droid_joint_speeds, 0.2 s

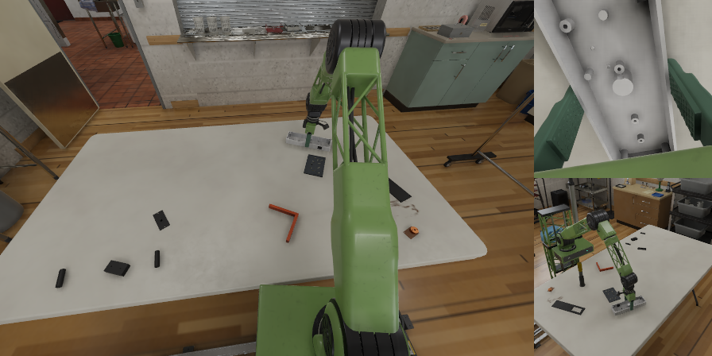R joints 1 53 87 0 40 105, 975 -12 18, 1 0 -100, -96 27 -1, 76. Torso joints 587. Base. Head 2 48. Camera 19 197 747, 67 2 -74, 3 -100 0

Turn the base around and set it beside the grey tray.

[0.00, 0.02, -0.01, 0.00, -0.01, 0.00, 0.34, 0.000, 0.000, 0.000, 0.00, 0.00, 0.00]
